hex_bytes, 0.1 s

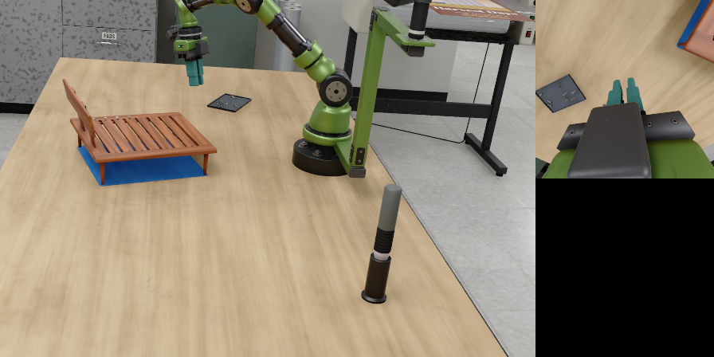R -147 618 2064, 19 98 -12, -55 0 -84, 12. Camera 748, 4 40 92, 100 -10 0

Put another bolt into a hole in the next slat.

7E66D67FB7D688D88DDEF
